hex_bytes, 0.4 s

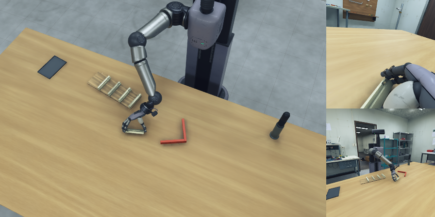R -162 1529 825, -7 78 -63, -99 -10 -1, 81, tips 13 -15 101, 17 90 104, 4 94 104, -10 93 101. Base. Camera 1552, -1 85 53, 100 1 0

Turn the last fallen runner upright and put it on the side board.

7DB7FE7D76B0ACE8D90008097F77F28008008008008008007F28037FF800800800
